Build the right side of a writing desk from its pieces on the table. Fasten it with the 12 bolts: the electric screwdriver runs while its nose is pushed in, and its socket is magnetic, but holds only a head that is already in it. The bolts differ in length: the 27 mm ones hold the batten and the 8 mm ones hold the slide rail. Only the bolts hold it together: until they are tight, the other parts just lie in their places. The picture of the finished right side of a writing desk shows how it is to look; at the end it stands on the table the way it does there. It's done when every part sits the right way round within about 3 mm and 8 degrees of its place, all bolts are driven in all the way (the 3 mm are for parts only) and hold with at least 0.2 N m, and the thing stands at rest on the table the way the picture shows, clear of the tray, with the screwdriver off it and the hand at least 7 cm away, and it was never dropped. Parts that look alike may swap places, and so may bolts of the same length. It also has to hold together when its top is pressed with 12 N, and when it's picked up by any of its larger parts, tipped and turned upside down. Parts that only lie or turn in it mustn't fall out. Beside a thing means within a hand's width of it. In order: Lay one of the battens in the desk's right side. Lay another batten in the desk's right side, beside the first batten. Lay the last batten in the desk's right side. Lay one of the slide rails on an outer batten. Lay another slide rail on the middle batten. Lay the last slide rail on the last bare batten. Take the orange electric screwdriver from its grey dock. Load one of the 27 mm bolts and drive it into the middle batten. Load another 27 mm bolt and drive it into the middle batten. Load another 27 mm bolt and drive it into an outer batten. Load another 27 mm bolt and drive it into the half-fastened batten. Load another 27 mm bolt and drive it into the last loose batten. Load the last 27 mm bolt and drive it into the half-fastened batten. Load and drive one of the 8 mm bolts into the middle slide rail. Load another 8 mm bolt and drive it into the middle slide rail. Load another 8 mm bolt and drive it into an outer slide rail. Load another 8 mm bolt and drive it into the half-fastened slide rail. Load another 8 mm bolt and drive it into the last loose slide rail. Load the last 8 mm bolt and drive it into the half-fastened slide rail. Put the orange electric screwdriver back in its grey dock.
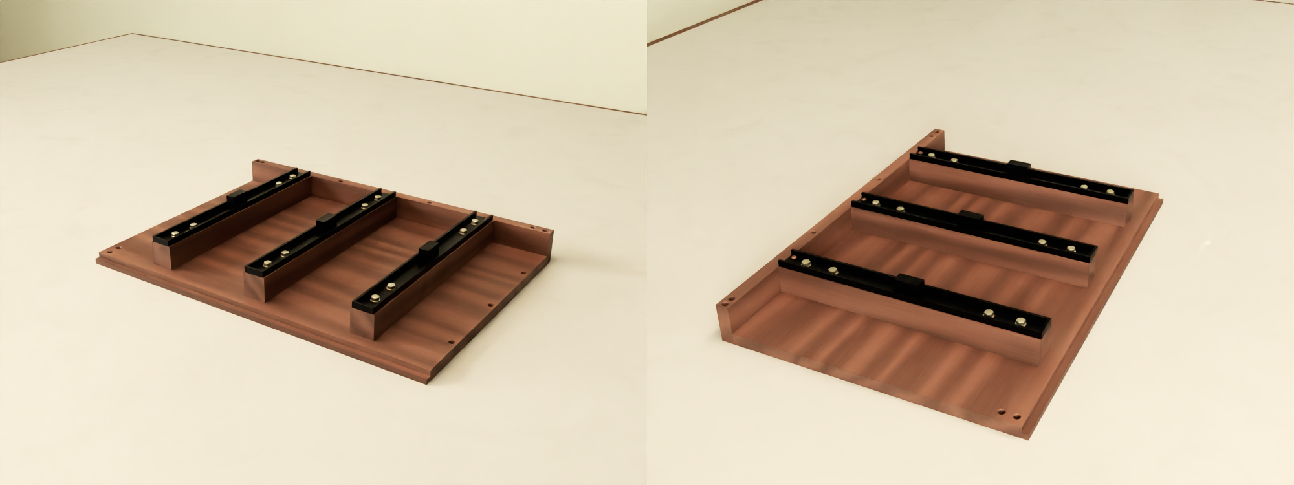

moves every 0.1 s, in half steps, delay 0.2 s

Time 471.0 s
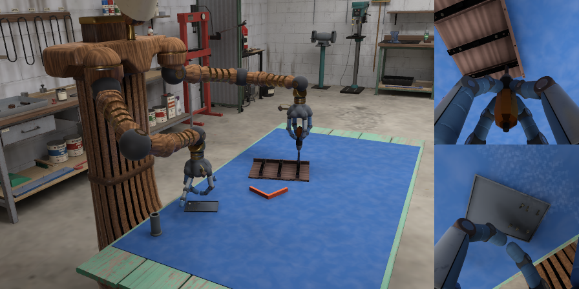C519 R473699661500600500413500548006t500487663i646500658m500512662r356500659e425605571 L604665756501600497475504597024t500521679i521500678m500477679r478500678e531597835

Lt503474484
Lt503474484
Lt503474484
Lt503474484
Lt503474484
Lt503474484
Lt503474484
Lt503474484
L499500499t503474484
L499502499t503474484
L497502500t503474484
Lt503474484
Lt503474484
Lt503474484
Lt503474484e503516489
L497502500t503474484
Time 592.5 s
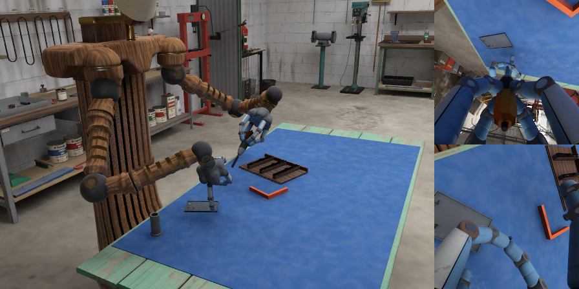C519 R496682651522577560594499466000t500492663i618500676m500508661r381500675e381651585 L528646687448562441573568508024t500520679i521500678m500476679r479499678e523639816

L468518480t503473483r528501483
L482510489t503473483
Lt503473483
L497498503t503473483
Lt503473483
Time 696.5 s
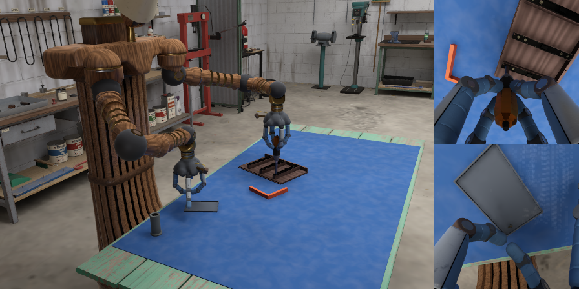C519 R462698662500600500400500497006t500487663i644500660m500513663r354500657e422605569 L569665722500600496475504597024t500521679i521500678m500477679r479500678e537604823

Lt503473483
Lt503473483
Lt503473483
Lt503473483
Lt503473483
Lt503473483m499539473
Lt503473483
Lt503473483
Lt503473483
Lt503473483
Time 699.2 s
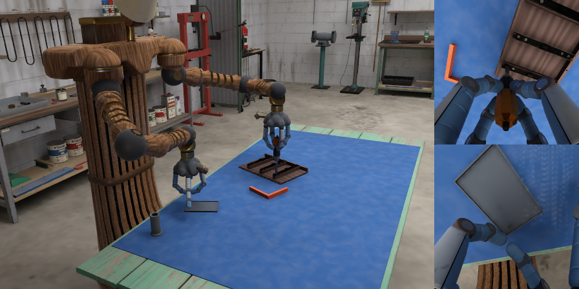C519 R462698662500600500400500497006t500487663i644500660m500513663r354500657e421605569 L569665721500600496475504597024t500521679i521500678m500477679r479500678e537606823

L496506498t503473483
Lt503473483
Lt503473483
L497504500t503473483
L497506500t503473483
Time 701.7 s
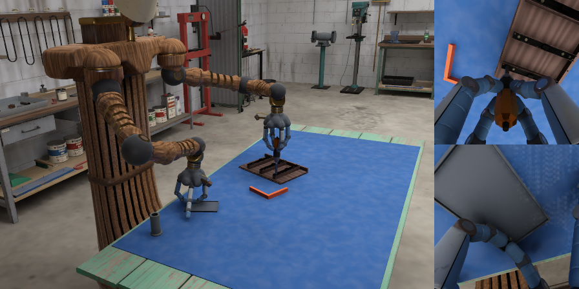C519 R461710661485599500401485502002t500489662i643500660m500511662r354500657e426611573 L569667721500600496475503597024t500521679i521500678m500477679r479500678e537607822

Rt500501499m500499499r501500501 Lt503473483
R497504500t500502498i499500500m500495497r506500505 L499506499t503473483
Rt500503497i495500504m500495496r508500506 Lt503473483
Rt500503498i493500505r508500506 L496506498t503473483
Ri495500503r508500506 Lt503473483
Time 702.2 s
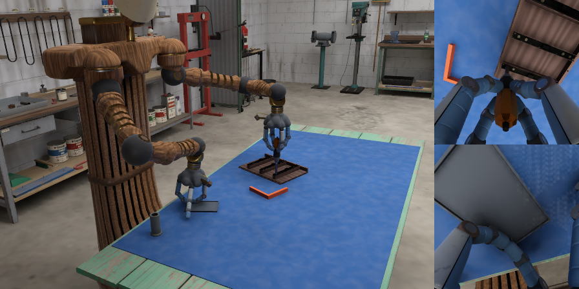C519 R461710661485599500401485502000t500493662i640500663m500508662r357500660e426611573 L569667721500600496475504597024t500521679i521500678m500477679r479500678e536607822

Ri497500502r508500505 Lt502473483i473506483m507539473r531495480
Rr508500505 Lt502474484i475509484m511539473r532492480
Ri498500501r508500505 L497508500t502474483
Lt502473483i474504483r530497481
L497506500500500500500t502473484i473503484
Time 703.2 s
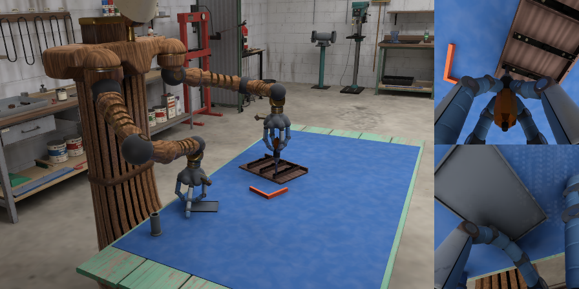C519 R461709661485599500401485502000t500493662i628500672m500508662r372500670e426610573 L569667721500600496475504597024t500521679i522501678m501477679r479499678e536607822

R496460504499500484500r506500503 Lt502473484
R497476503499500490500 Lt502473483i471501482
Rr502500502 Lt503473483
L499508499t503473483i471501483
Lt503473483i472501483
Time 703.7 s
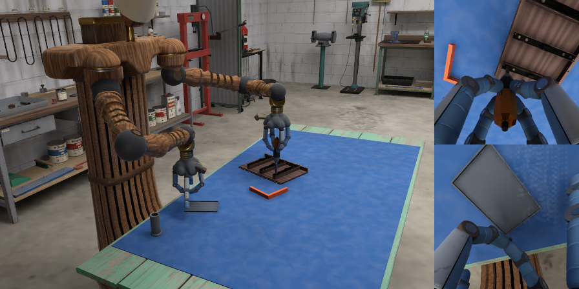C519 R461698662500600500400500502000t500493662i631500670m500508662r381500675e422605569 L569667721500600496475504597024t500521679i522501678m501477679r479499678e536607822

Lt503473483m499539473
Lt503473484
L499508501t503473483i471501482
Lt503473483
Lt503473483r529500482
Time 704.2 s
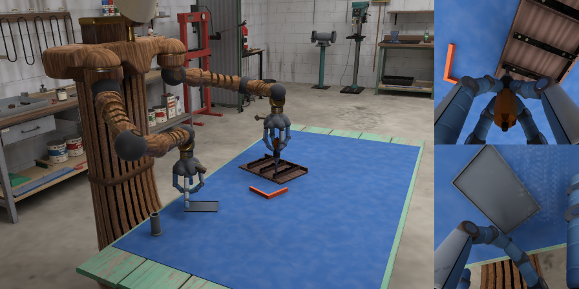C519 R461698662500600500400500502000t500493662i631500670m500508662r381500676e422605569 L569667721500600496475503597024t500521679i521500678m501477679r479499678e537607822

Lt503473484
Lt503473484
Lt503473484
Lt503473483
Lt503473483
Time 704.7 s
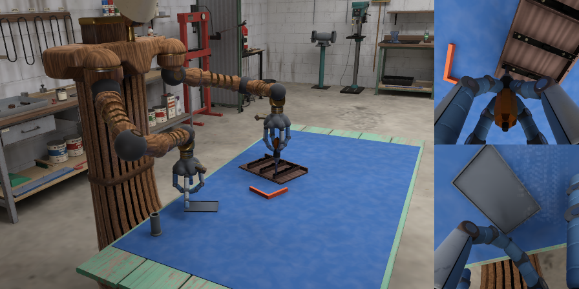C519 R461698662500600500400500502000t500493662i631500670m500508662r381500676e422605569 L569667721500600496475503597024t500521679i521500678m500477679r479499678e536607822

Lt503473483i471501483
Lt503473484
Lt503473484r529500482
Lt503473483
L497506500t503473483
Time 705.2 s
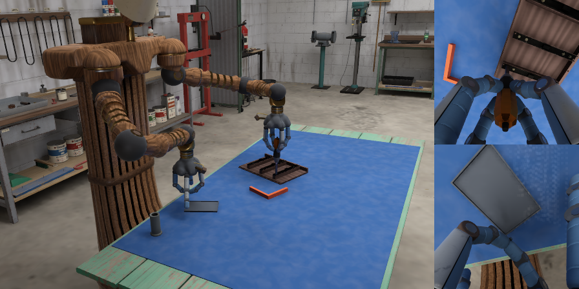C519 R461698662500600500400500502000t500493662i631500670m500508662r381500676e422605569 L569667721500600496475503597024t500521679i521500678m500477679r479499678e536607822

L497502500t503473483
L497492500t503473483
L497490500t503473483
Lt503473483
L497498500t503473483
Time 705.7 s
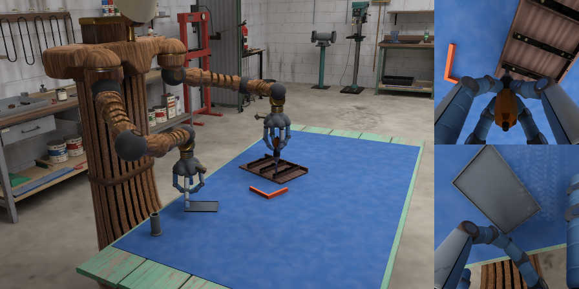C519 R461698662500600500400500502000t500493662i631500670m500508662r381500676e422605569 L569666721500600497475503597024t500521679i521500678m500477679r479500678e537607822

L497502500t503473483i471500482
L496508498t503473483r529500482
L497510500t503473483
L497510500t503473483i471501482
Lt503473483m503539473
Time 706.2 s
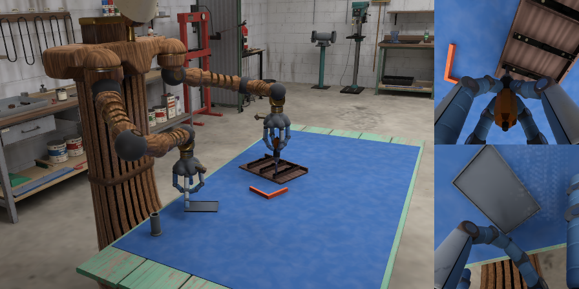C519 R461698662500600500400500502000t500493662i631500670m500508662r381500676e422605569 L569667721500600496475504597024t500521679i521500678m499477679r479500678e536607822

Lt502473483i474508483m509539473r531493481
Lt502473483i475510484m512539473r531492481
Lt502473483i473506483m506539473
Lt502473484i473504484r529497482
Lt502473483i472502483r528499482
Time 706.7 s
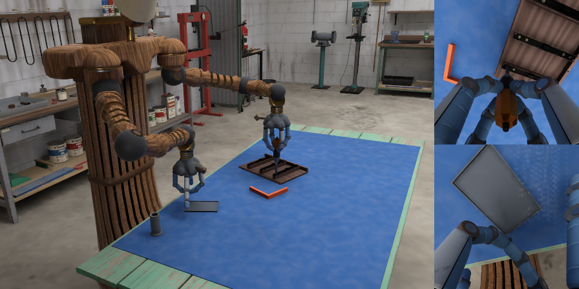C519 R461698662500600500400500502000t500493662i631500670m500508662r381500676e422605569 L569667721501600497475504597024t500521679i521499678m499477679r478500678e536607822

Lt502473483
Lt502473483
Lt502473483
Lt502473483
Lt502473483
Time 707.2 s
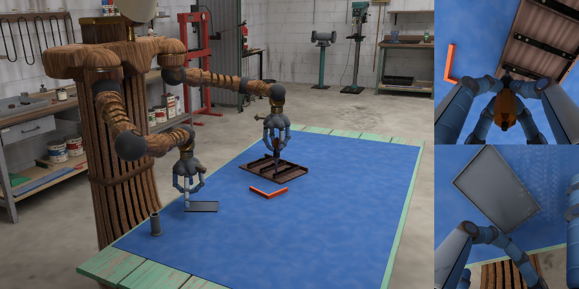C519 R461698662500600500400500502000t500493662i631500670m500508662r381500676e422605569 L569667721500600496475504597024t500521679i522500678m501477679r479499678e536607822

Lt502473483m500539473
Lt502473483r528500482
L499504501t502473483
L505500509494500503500t502473483i471501483
L509494516488500505500t502473483e483508523
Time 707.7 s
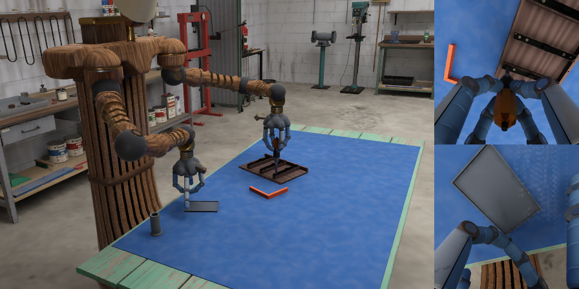C519 R461698662500600500400500502000t500493662i631500670m500508662r381500676e422605569 L569667721500600496475504597024t500521679i522500678m501477679r479499678e536607822

L505494514490500504500t502473483
L500496506t502473483i471502482
L492496491506500497500t502473483
L487494482513500493500t502473483
L489488485510500493500t502473483
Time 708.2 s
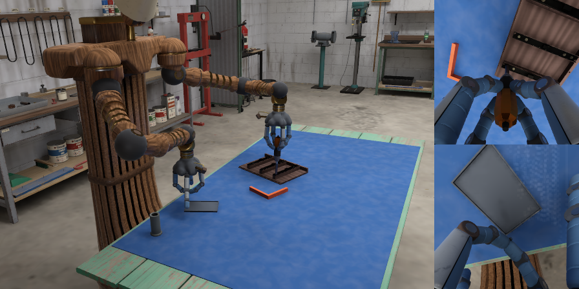C519 R461698663500600500400500502000t500493662i631500670m500508662r381500676e422605569 L571666724497599490475509596024t500521679i521500678m500477679r479500678e534609826

L495480494t502473483
L497470500t503473483
L496468501t503473483
L497478500t503473483
Lt503473483
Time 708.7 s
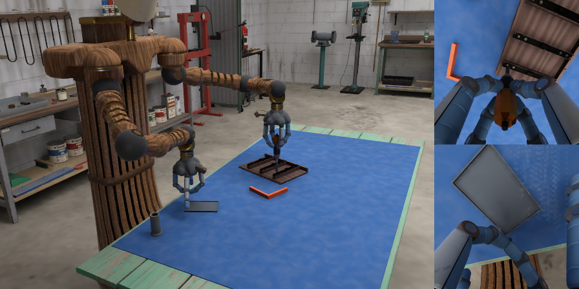C519 R461698662500600500400500502000t500493662i631500670m500508662r381500676e422605569 L569662721500600496475504597024t500521679i521500678m500477679r479500678e537605822

L499494499t503473483i471501482
Lt503473483
Lt503473483
Lt503473483
Lt503473483
Lt503473483
Lt503473483r528500483
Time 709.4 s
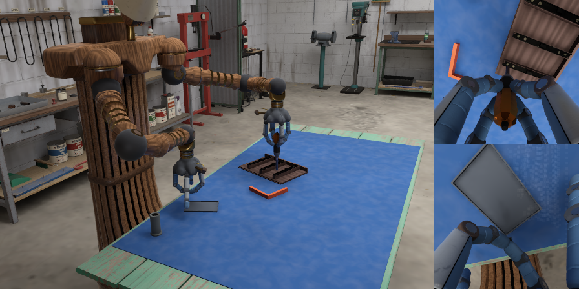C519 R461698662500600500400500502000t500493662i631500670m500508662r381500676e422605569 L569660721500600496475503597024t500521679i521500678m500477679r479500678e537604822

Lt503473483
Lt503473483
Lt503473483m500539473
Lt503473483
Lt503473483
Lt503473483
Lt503473483
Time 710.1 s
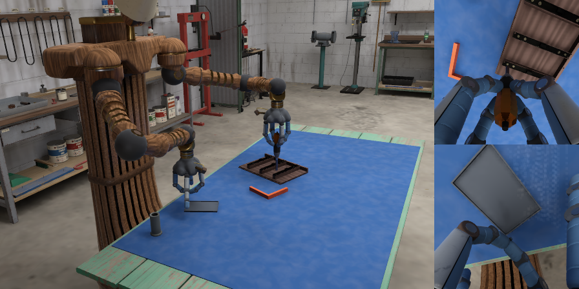C519 R461698662500600500400500502000t500493662i631500670m500508662r381500676e422605569 L569660721500600496475504597024t500521679i521500678m500477679r479500678e537604822

Lt503473483
R497498500 Lt503473483
Lt503473483
Lt503473483
Lt503473483
Lt503473483
Lt503473483
Lt503473483
Lt503473483
Lt503473483
Lt503473483
Lt503473483
Lt503473483
Lt503473483
Lt503473483
Lt503473483
Lt503473483
Lt503473483
Lt503473483
Lt503473483
Lt503473483r528499483
Lt503473483
Lt503473483
Lt503473483
Lt503473483
Lt503473483
Lt503473483
Lt503473483
Rt500503499 Lt503473483
Lt503473483
Lt503473483
Rt500502498 Lt503473483
R497498500 Lt503473483
R501486499 Lt503473483
R509470498501504499500 L497496500t503473483
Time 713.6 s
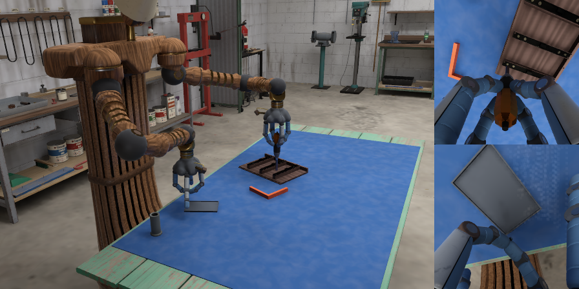C519 R461698662500600500400500502000t500493662i631500670m500508662r381500676e422605569 L569660721500600496475504597024t500521679i521500678m500477679r479500678e537604822

R517452495504520499500 Lt503473483
R523442490507540499500 Lt503473483
R525456488513560499500 Lt503473483
R523480487517574498500 Lt503473483
R525492488518580499500 Lt503473483
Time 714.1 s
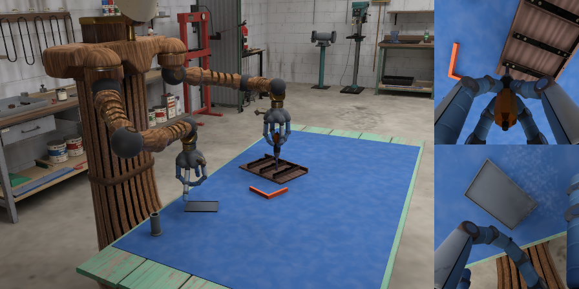C519 R466687661502600504403501524000t500493662i631500670m500508662r381500676e419602568 L569660721500600496475504597024t500521679i521500678m500477679r479500678e537604822

R524496491520582504500 Lt503473483
R524498491520580506500 Lt503473483
R523498490519580509500 Lt503473483
R523498490521578511500 L497484500t503473483
R524498491521578511500 L496468498500502500500t503473483m501539473e507482496
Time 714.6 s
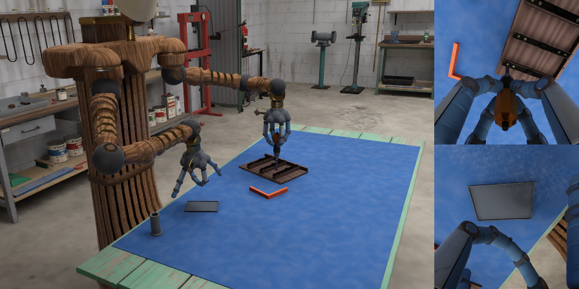C519 R473685659507598517441490580000t500493662i631500670m500508662r381500676e402616566 L569660721500600496475504597024t500521679i521500678m500477679r479500678e537604822

R523496492522578515500 L486450488493514504500t503473483
R522496491523576517500e468550519 L474438478486530508500t503473483
R522496491525576518500 L462450467478544512500t503473483i470502481e499506499
R524498491526576522500 L452472460471556516500t503473483
R524498491526574525500 L447486457467560514500t503473483
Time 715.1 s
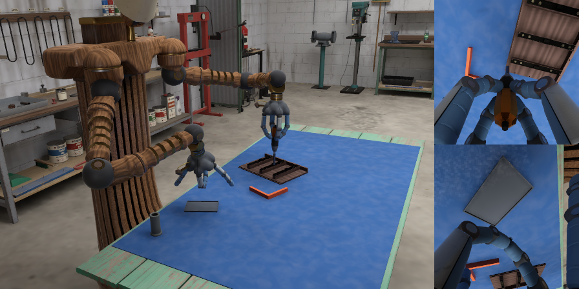C519 R480684657512594531515467593000t500493662i631500670m500508662r381500676e390631571 L566651718497600491486508599024t500521679i521500678m500477679r479500678e538601823

R523498490526572525500 L445492458461560511500t503473483e487558495
R523498490527570527500 L445490458459558508500t503473483
R521496494528570531500 L445488458457556504500t503473483
R522496491530570532500e492532527 L444486457453554502500t503473483
R520496492530568535500 L444490457452552501500t503473483i470501481
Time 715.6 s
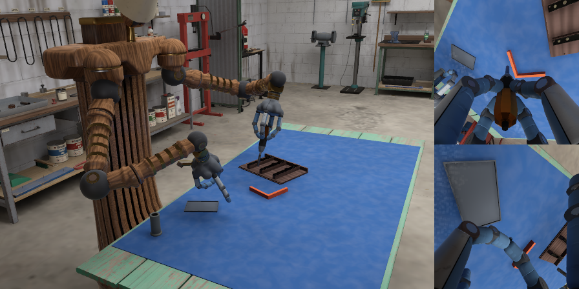C519 R489683654517587546583462541000t500493662i631500670m500508662r381500676e384645579 L550646705472590465541544580024t500521679i521500678m500477679r479500678e535613822

R522496491530566535500 L442494458449548495500t503473483m500539473e467578482
R522498491530562535500 L439500458447546492500t503473483
R514498492524548529500 L437508455454538494500t503473483
R509498495516530520500 L438518451462528494500t503473483r527500483e466570469
R504498496508516509500 L442524455475518496500t503473483
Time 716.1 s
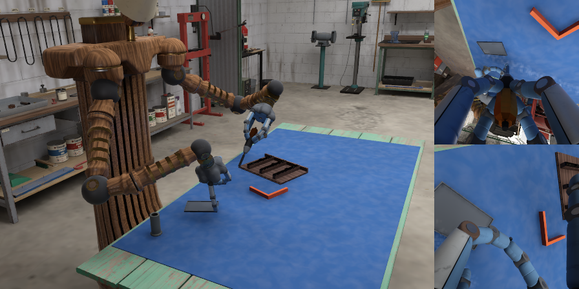C519 R495683652521579558597492475000t500493662i631500670m500508662r381500676e382654587 L534644692453569445570567525024t500521679i521501678m500477679r479499678e526634817

L448526464486510499500t503473483
L460522474493504501500t503473483
L472516485t503473483e493514493
L485508492500500500500t503473483
Lt503473483
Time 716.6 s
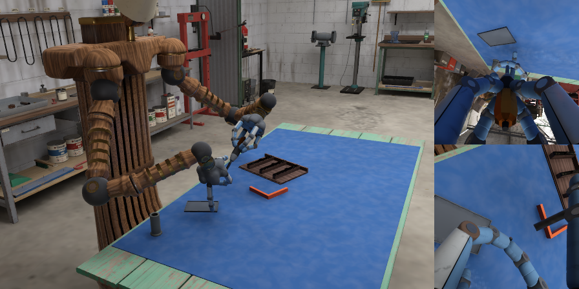C519 R496682651523577560594500465000t500493662i631500670m500508662r381500676e382656589 L520651681447560440573568504024t500521679i521500678m500477679r479500678e518649811

Lt503473483m499539473
Lt503473483
Lt503473483
Lt503473483
Lt503473483
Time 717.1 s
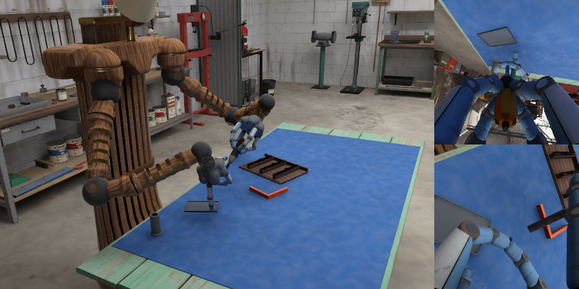C519 R496682651523577560594500465000t500493662i631500670m500508662r381500676e382656589 L519652680447561440573568504024t500521679i521500678m500477679r479500678e518649811

Lt503473483i471500482
Lt503473483
Lt503473483
Lt503473483
Rt500503498 Lt503473483
Lt503473483
Lt503473483
Lt503473483
Lt503473483
Lt503473483
Lt503473483
Lt503473483
Lt503473483
Lt503473483
Lt503473483i470501481
Lt503473483
Lt503473483
Lt503473483
R500496503 Lt503473483
R502488511 Lt503473483
R505482517 Lt503473483
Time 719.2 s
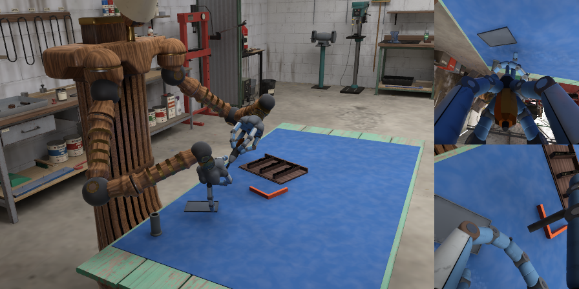C519 R496682652523577560594500465000t500493662i631500670m500508662r381500676e382656589 L519652680447561440573568504024t500521679i521500678m500477679r479500678e518649811

R506482516 Lt503473483
R507484513 Lt503473483
R507488510 Lt503473483
R504490507 Lt503473483
R500494503 Lt503473483
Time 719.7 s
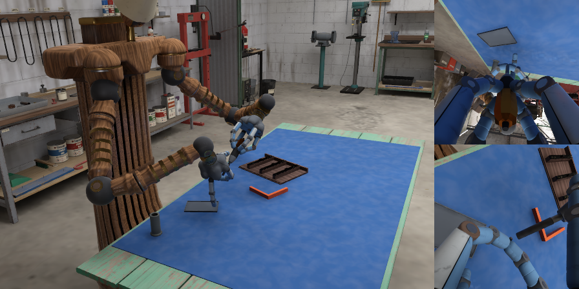C519 R498679655522577560594500465000t500493662i631500670m500508662r381500676e385655588 L519652680447561440573568504024t500521679i521500678m500477679r479500678e518649811

Lt503473483
Lt503473483
Lt503473483
Lt503473483
Lt503473483
R499498501 Lt503473483
R501496504 Lt503473483
R503494506 Lt503473483
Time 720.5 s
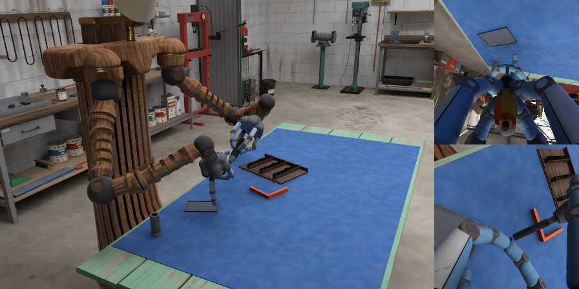C519 R499677656523577560594500465000t500493662i631500670m500508662r381500676e387655588 L519652680447561440573568504024t500521679i521500678m500477679r479500678e518649811

R504494504 Lt503473483
R503494503 L497498503499502499500t503473483
R500496503 L497498503496506496500t503473483
R498498504 L497496500489512488500t503472483
L497496500480524478500t503473483
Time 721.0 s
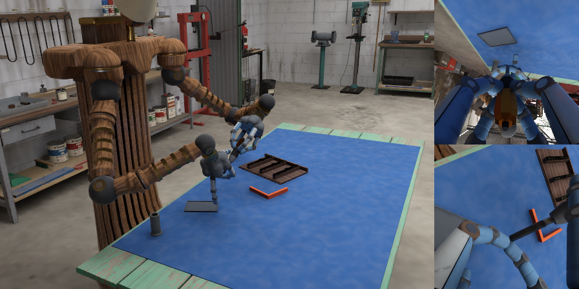C519 R500677656523577560594500465000t500493662i631500670m499508662r381500676e388655587 L519652681447561440574568504024t500521679i521500678m500477679r479500678e518649811

L497498500473534468500t503473483m500539473
L497498500470538465500t503473483
R500500503m501495497 L496498498469540463500t503472483e505498490
L497496500469540463500t503473483
Rm502496497 L496496501478526474500t503473483
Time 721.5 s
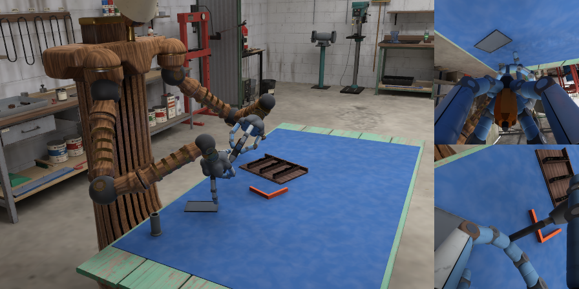C519 R500676657523577560594500465000t500493663i631500670m499508662r381500676e388655588 L519651681447561441584546472024t500521679i521500678m500477679r479500678e518651809

Ri501500499r499500499 L496498501503496503500t503473483
R497498500t500503497 L496498501523472528500t503473483
Rr500500499 L496498501530460538500t503473483e503494506
Ri502500499m501496497 L497498500523470531500t503473483
L499498501500500503500t503473483
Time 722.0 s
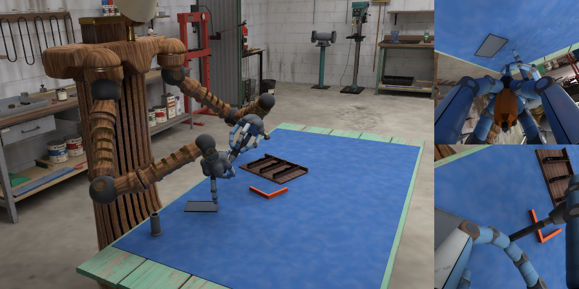C519 R500677657523577560594500465000t500493663i630500671m499507662r381500676e388655588 L519651681447562442585533458024t500521679i521500678m500477679r479500678e518651808

L497498500480526478500t503473483
R499498501r500500501 L497496500470538465500t503473483
L497496500468540462500t503473483e506498492
L497496500468540462500t503473483
R500498503r501500500 L496496501469540463500t503473483
